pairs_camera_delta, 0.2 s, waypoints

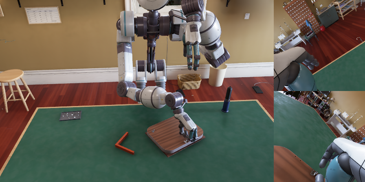R 297 287 1361, -2 91 41, 57 35 -74, 9, tips 24 37 133, 26 79 135, 9 54 93. L 243 -148 1076, 2 84 54, -2 -53 84, 119, tips 21 14 152, 30 -130 154, 6 -130 154. Base. Camera 1795, -3 -85 -53

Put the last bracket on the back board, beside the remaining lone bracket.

R: position x=-14 y=-13 z=-10 rotation rx=+0.4 ry=+0.3 rz=+0.0 grip=-1 thumb thumb_x=+0 thumb_y=+0 thumb_z=+0 index index_x=+0 index_y=+0 index_z=+0 middle middle_x=+0 middle_y=+0 middle_z=+0 | L: position x=+0 y=+0 z=+0 rotation rx=-0.1 ry=+0.0 rz=-0.1 | base forward=+0 left=+0 turn_left=+0.0
